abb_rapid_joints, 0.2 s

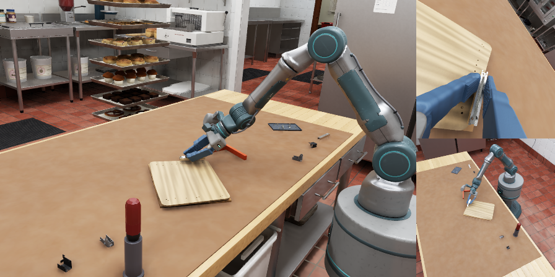R joints -10 34 110 118 21 21, 690 198 42, 61 43 -66, 74 -61 28, 12. Torso joints 6. Base. Camera -98 1220 609, 53 -77 -36, -81 -59 7
MoveAbsJ [-10.2,33.7,110.2,117.8,20.6,21.4], vmax, fine, tool0;
g_MoveTo 12.2;
Set_torso [6.2];
Set_base [0.0,0.0,0.0];

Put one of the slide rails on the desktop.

MoveAbsJ [-11.1,33.5,110.4,117.6,20.1,22.5], vmax, fine, tool0;
g_MoveTo 8.4;
Set_base [0.0,-0.2,0.0];
